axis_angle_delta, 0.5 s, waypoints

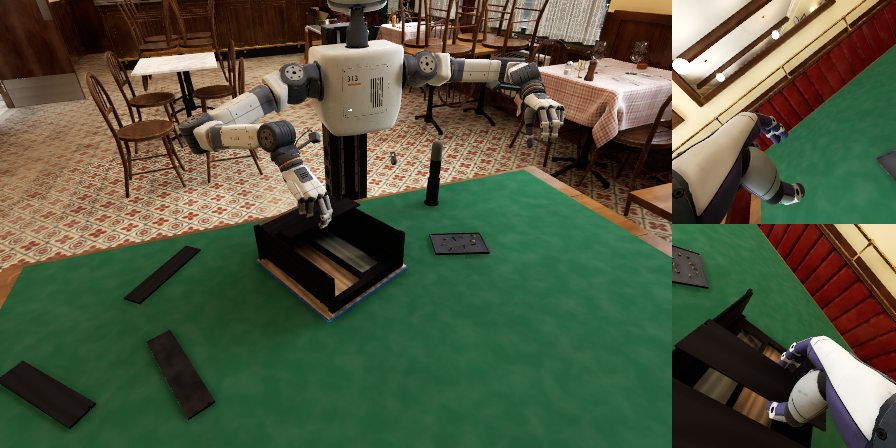R 541 -293 908, 2 0 -100, 91 42 2, 48, tips 15 13 124, 24 76 125, 6 76 125, -10 43 56, -21 42 51. L 557 332 1023, 46 -16 -87, -85 21 -49, 70, tips 15 -5 124, 24 -89 125, 6 -89 125, -10 -40 66, -21 -39 60. Base. Camera 1359 -470 1441, -80 23 -55, 30 95 -4

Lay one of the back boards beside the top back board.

right position: 0.0 0.0 -0.7; rotation: -0.99 0.00 0.17 0.4; gripper: 3.3; thumb: 0.2 2.3 -0.4; index: -0.1 -1.1 -0.2; middle: 0.0 -1.1 -0.3; ring: 0.0 0.0 0.0; little: 0.0 0.0 0.0
left position: 0.1 0.8 -0.1; rotation: 0.85 -0.49 0.18 2.7; gripper: 6.9; thumb: 0.0 0.0 0.0; index: 0.0 -0.1 0.0; middle: 0.0 0.0 0.0; ring: 0.0 0.0 0.0; little: 0.0 0.0 -0.1
base: 0.0 0.0 0.0
